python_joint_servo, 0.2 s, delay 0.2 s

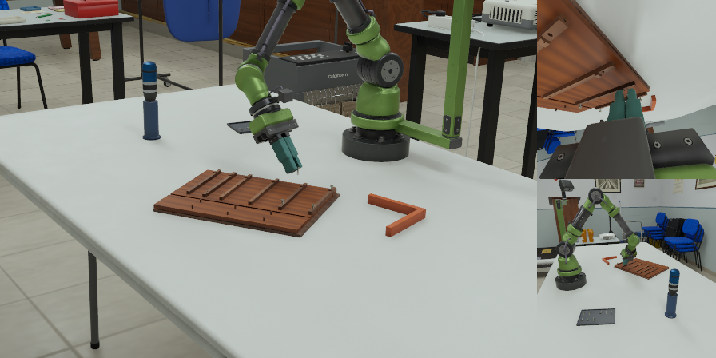R joints 8 30 7 115 25 62 29, 352 115 59, -12 59 -80, -98 -20 0, 6. Camera 1341 1396 598, -55 -76 -33, -81 58 2
arm.servo_j([0.142, 0.523, 0.130, 2.012, 0.436, 1.075, 0.510])
arm.gripper.move(0.006)

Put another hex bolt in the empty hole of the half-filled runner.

arm.servo_j([0.147, 0.531, 0.136, 2.013, 0.442, 1.073, 0.493])
arm.gripper.move(0.000)
